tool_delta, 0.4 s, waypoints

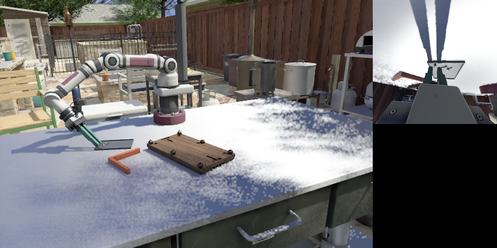R -379 416 1063, 65 76 -8, 12 0 99, 11. Camera 444, -1 31 95, 100 3 0

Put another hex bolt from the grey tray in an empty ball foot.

R505500510500500500500
